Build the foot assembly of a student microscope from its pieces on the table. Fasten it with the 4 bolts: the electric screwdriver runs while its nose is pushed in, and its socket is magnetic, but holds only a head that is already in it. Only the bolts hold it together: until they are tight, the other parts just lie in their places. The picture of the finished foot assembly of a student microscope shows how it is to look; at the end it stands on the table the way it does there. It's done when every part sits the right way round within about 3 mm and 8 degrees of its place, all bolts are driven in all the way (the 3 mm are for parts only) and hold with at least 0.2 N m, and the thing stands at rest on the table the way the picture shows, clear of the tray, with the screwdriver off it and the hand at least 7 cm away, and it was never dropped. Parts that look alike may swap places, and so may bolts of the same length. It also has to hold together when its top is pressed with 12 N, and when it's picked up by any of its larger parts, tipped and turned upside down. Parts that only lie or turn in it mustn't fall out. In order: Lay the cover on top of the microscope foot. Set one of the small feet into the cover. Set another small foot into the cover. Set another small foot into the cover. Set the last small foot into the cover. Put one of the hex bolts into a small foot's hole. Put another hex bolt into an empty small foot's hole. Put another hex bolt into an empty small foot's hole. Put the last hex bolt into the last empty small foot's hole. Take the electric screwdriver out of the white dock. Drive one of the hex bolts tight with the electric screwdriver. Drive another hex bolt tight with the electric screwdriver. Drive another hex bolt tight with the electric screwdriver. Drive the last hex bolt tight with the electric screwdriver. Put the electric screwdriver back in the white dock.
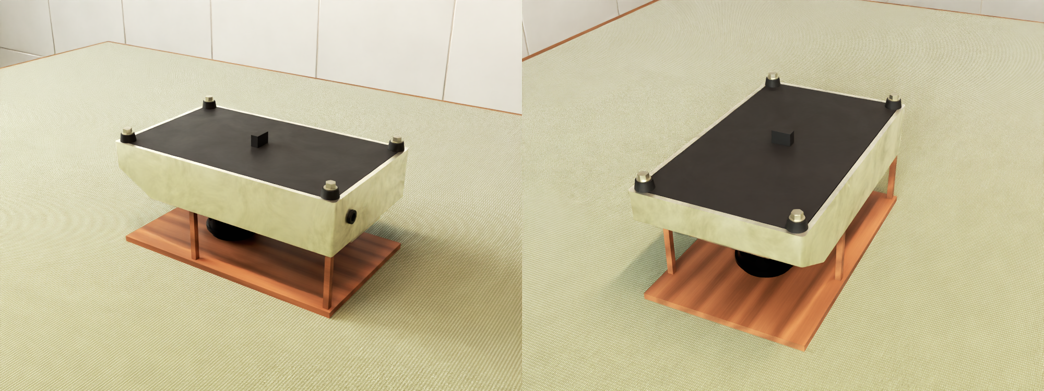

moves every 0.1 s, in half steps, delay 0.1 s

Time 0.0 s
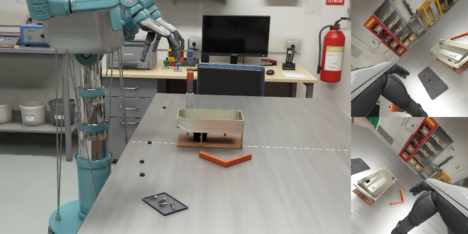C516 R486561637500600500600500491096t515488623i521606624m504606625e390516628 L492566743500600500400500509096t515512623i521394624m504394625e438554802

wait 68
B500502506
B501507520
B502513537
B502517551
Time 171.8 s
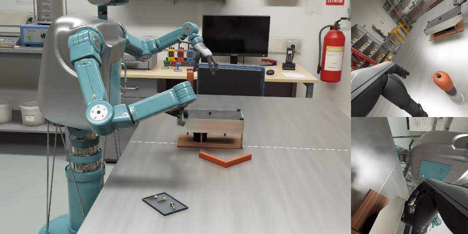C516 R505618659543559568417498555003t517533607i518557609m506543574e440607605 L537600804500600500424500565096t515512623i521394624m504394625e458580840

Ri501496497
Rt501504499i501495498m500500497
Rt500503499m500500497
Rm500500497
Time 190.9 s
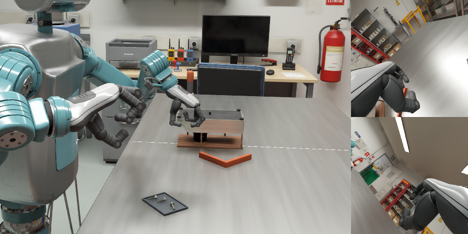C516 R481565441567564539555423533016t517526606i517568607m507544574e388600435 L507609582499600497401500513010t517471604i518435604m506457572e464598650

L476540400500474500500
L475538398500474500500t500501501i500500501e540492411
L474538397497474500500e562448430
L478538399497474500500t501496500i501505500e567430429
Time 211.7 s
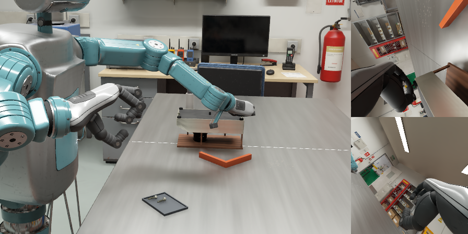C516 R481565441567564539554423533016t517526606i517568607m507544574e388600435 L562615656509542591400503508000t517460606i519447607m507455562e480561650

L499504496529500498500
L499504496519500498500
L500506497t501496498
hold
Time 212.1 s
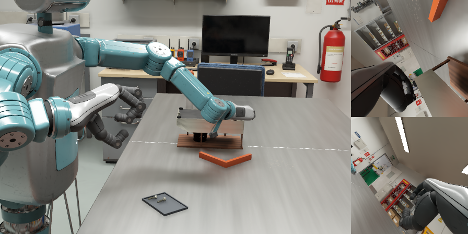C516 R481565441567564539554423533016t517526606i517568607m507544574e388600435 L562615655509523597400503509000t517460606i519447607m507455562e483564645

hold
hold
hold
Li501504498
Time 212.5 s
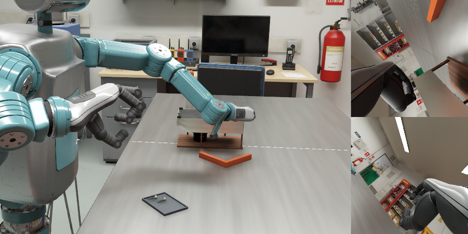C516 R481565441567564539554423533016t517526606i517568607m507544574e388600435 L562616655509523597400503509000t518460606i519447607m507455562e483564644

Lt500498499i500502499
Lt500501500i500500499
Li500499500
Lt500502500i500498500
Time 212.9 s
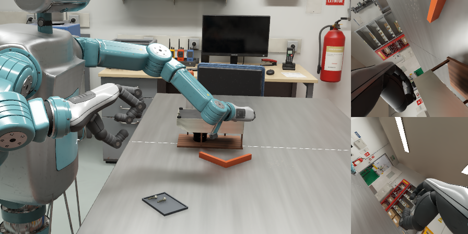C516 R481565441567564539554423533016t517526606i517568607m507544574e388600435 L562616655509523597400503509000t518460606i519447607m507455562e483564644

Lt500503500i500497500
hold
Li499498500m500501502
Lm500501505
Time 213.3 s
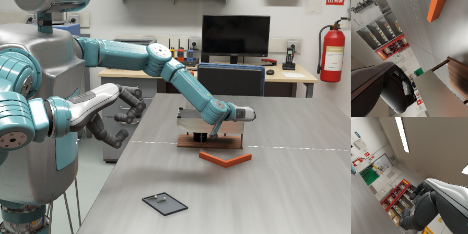C516 R481565441567564539554423533016t517526606i517568607m507544574e388600435 L562615655509523597400503509000t517463606i519444607m507455562e483564644

Lt500504501i499495501m500502507
Lm500502505
Lm500502504
Lt500501500m500501503
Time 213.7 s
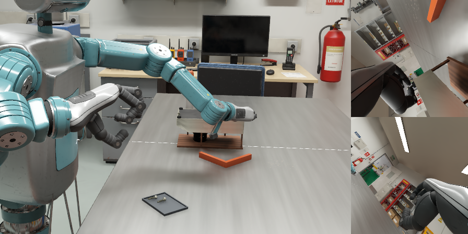C516 R481565441567564539554423533016t517526606i517568607m507544574e388600435 L562615655509523597400503509002t517466606i518440607m507457569e483564644

L500496493498500501500t500506500i499495500m500500502
L498488481496500501500t500504501i500497500m500500502
L497482477491502502500t500506501i499495500m500499502
L497482482484502502500t500501500i500499500m500499503
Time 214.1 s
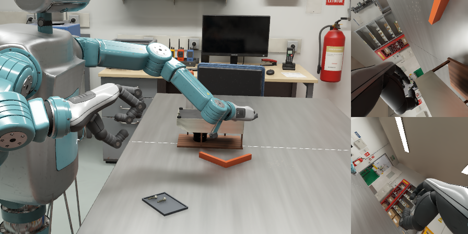C516 R481565441567564539554423533016t517526606i517568607m507544574e388600435 L562615654509524597400503509009t517470607i518436608m507458572e483563644

L499484488475502504500t500502499i500497500
L500480490470502503500t500500499i500499500
L499478488468504504500t500502500i500498500
L498478491470504503500t500501500i500499500
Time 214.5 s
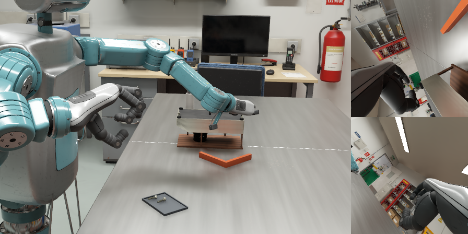C516 R481565441567564539554423533016t517526606i517568607m507544574e388600435 L562611650510539591401503510012t517472606i518433608m507457574e481559649

L500482493472502503500t500502500
L500486493477502503500
L499490496486502501500
hold
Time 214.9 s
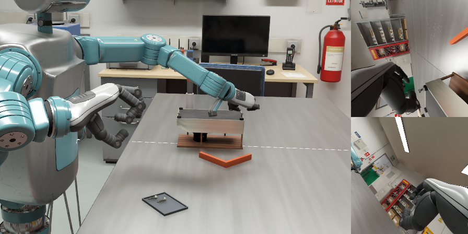C516 R481565441567564539554423533016t517526606i517568607m507544574e388600435 L561608648511557582401502512014t518474606i518432608m507457574e478556654

hold
hold
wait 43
L500502500
L500514507e502500499
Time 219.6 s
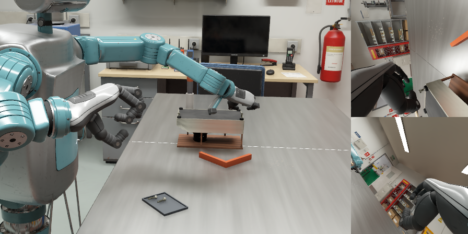C516 R481565441567564539554423533016t517526606i517568607m507544574e388600435 L561608648511559580401503512015t518474606i518432608m507457574e477555655

L500528513
L502536516
L503536518
L503530518
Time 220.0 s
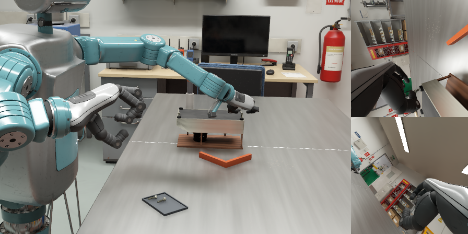C516 R481565441567564539554423533016t517526606i517568607m507544574e388600435 L561612650511559580401503512015t518474606i518432608m507457574e478557655

L502524516
L503516518
L503510518
L501506512
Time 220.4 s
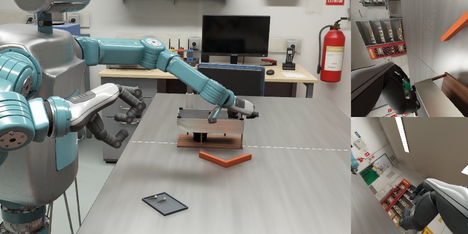C516 R481565441567564539554423533016t517526606i517568607m507544574e388600435 L562618653511559580401503512015t518474606i518432608m507457574e477559655

hold
hold
Lt500497500i500503500
Lt500495500i500505500
hold
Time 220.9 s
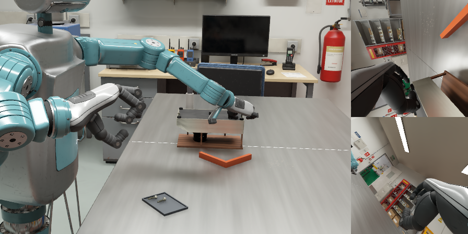C516 R481565441567564539554423533016t517526606i517568607m507544574e388600435 L562618655511559580401503512014t518474606i518433608m507457574e477560655

Li501505500
Lt500498500i501505500
Li501505500
Lt500498500i500505500
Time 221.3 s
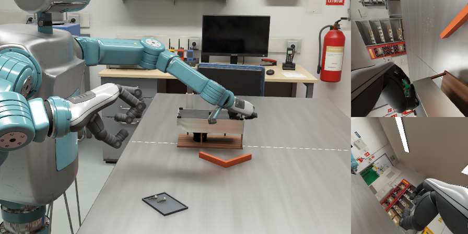C516 R481565441567564539554423533016t517526606i517568607m507544574e388600435 L562618655511559580401503512006t518469606i518439608m507457574e477560655

Lt500497500i500505500
Lt500496500i500505500
Lt500500499i500501499
Lt501498498i501503498m500500498
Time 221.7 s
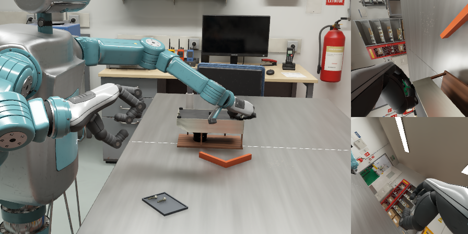C516 R481565441567564539554423533016t517526606i517568607m507544574e388600435 L562618655511559580401503512002t517467607i518443609m507457574e477560655

Lt501497497i501504496m500500497
Li501504498m500500497
Lt500496498i501505497m500500497
Lm500500497
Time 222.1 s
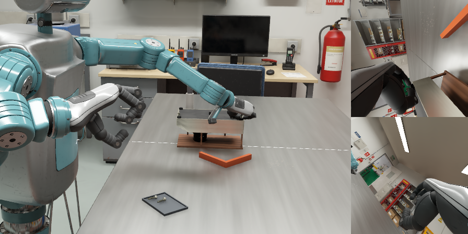C516 R480565441567564539554423533016t517526606i517568607m507544574e388600435 L562618655511559580401503512002t518467606i518443608m507457572e477560655

Lm500500497
Lm500500497
L501500502m500500497
L503498500m500500497
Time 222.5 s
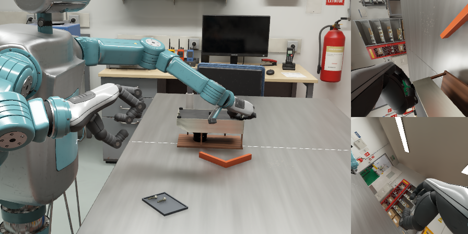C516 R480565441567564539554423533016t517526606i517568607m507544574e388600435 L562618655511559580401503512002t518467606i519443608m507457568e477560655

Lm500500497
Lm500500497
Lm500499498
Lm500499498
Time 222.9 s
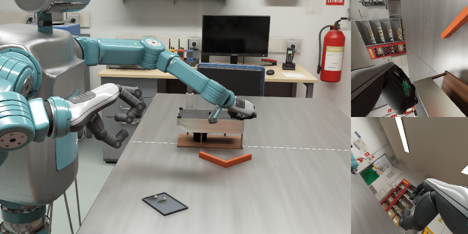C516 R481565441567564539554423533016t517526606i517568607m507544574e388600435 L563618655511559580401503512002t518467606i519443608m507457565e477560655

hold
Lm500499499
hold
L498500501
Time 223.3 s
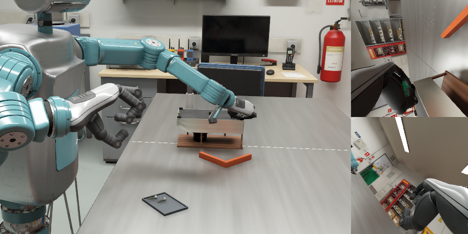C516 R481565441567564539554423533016t517526606i517568607m507544574e388600435 L563618655511559580401503512003t518467606i519443608m507456563e477560655

hold
L497500502
hold
L497500500
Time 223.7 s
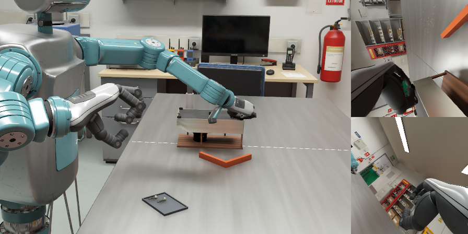C516 R481565441567564539554423533016t517526606i517568607m507544574e388600435 L562618655511559580401503512003t518467606i519443608m507455562e477560656

hold
L500500497
L502500496
hold
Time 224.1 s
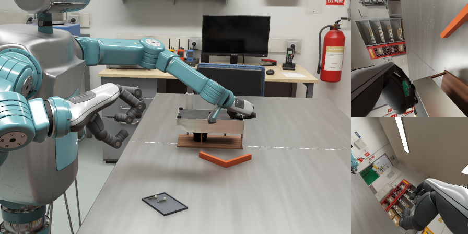C516 R481565441567564539554423533016t517526606i517568607m507544574e388600435 L562618655511559580401503512003t518467606i519443608m507455562e477560656

L503500498
L504500499
L503500500
L501500502
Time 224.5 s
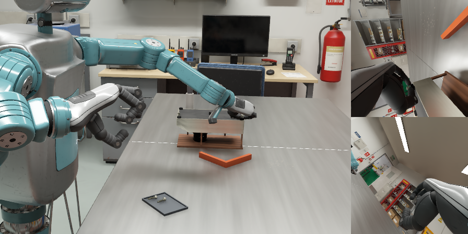C516 R481565441567564539554423533016t517526606i517568607m507544574e388600435 L563618654511559580401503512003t518467606i519443608m507455562e477560655

L502500503
L501500504
L498500504i501506497
hold
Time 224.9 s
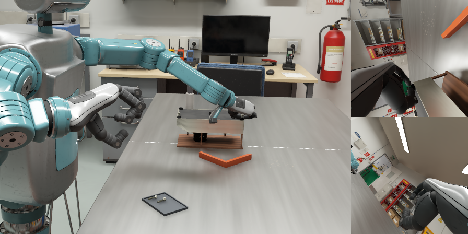C516 R480565441567564539554423533016t517526606i517568608m507544574e388600435 L563618655511559580401503512002t518466606i519444607m507455562e477560655

L497500502t501496498
L497502500
hold
L499502498t500496498
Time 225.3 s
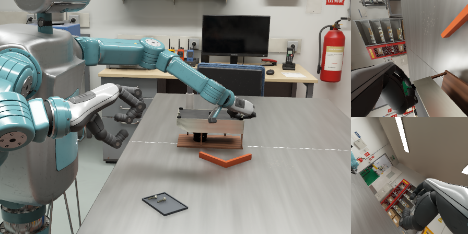C516 R481565441567564539554423533016t517526606i517568608m507544574e388600435 L562618655512559580401503512002t518466606i519444607m507455562e477560656

hold
hold
L502502499
L502504499t500498499i500502499
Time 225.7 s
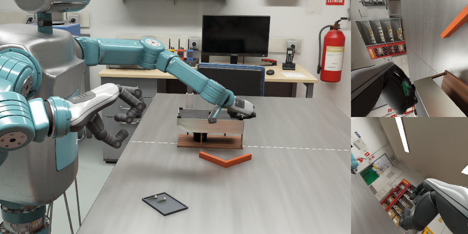C516 R481565441567564539554423533016t517526606i517568608m507544574e388600435 L562618655511559580401503512001t517466606i519444608m507455562e477560656

Lt501500500i500501500
Lt500501500i500499500
Lt500502500i500498500
L500502500t501503501i500497500
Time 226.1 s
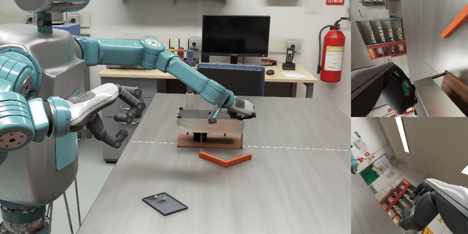C516 R480565441567564539554423533016t517526606i517568608m507544574e388600435 L562618655511559580401503512002t517466606i519444608m507455562e477560655

Lt501504501i500496500
Lt500509501i499490500m500501504
Lt499506500m500501506
Li499493500
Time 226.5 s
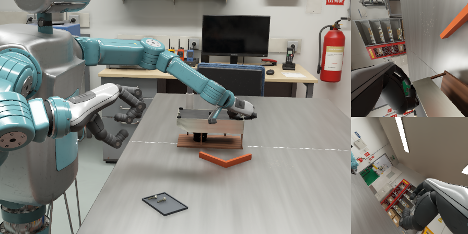C516 R481565441567564539554423533016t517526606i517568608m507544574e388600435 L562618655511559580401503512009t518471607i518439608m507455563e477560655

Lt500500499m500500506
L498496494m500500506
L497490482
L498478474e505484494
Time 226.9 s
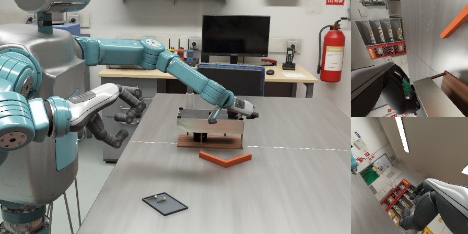C516 R481565441567564539554423533016t517526606i517568608m507544574e388600435 L562618655511559580401503512016t517475607i517432608m507456571e477560656

L498466474
L497458477
L495460481m499500501
L497470487
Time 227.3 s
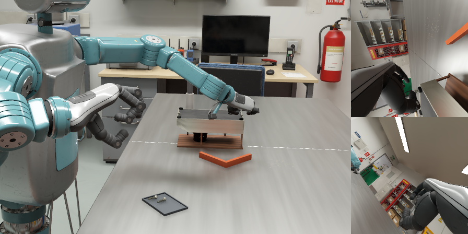C516 R481565441567564539554423533016t517526606i517568608m507544574e388600435 L562612649512559580401503512016t517474606i517432608m507456573e478557655

L499486496m500500501
L500496500
hold
hold
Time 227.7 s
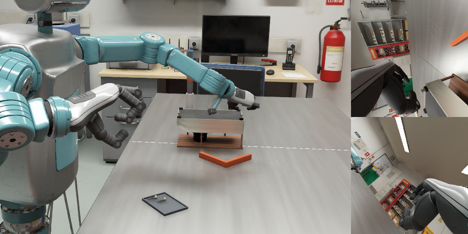C516 R481565441567564539554423533016t517526606i517568608m507544574e388600435 L561608648511559580401503512016t517474606i517432608m506456574e478555655

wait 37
L500496493497502500500t500499500
L497484470492510499500i500501500
L496472445486518498500
L493462428482524499500t500497499i500503499m500500499e491476512
